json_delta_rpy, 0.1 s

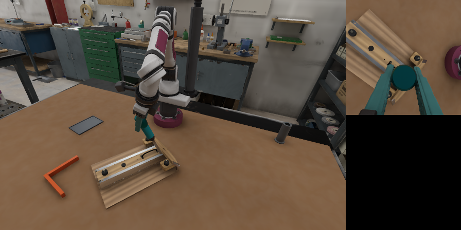R 356 47 220, -23 -34 -91, -97 -4 26, 34. Camera 785 337 599, -78 -30 -55, -39 92 4

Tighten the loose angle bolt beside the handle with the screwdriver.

{"arm": {"grip": 0.31}}
